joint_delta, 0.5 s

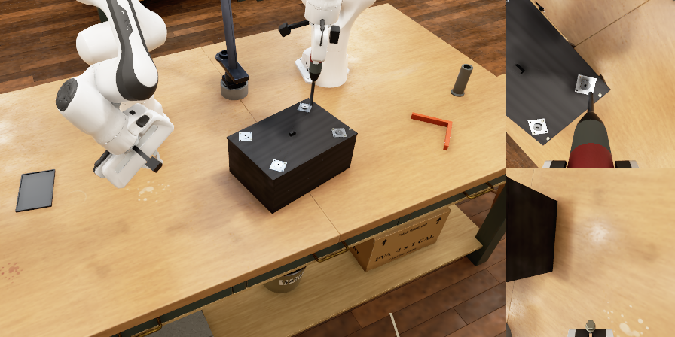R joints 9 -12 -25 155 38 46 -59, 445 -401 198, 10 52 -85, 28 -84 -47, 2. L joints 22 -31 18 150 13 60 -89, 339 107 318, -2 -2 -100, -86 51 0, 36. Camera 1279 -528 998, -64 30 -71, 43 91 0

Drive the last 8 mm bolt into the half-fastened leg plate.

R566450518514563504336501 L501503501505502492499465
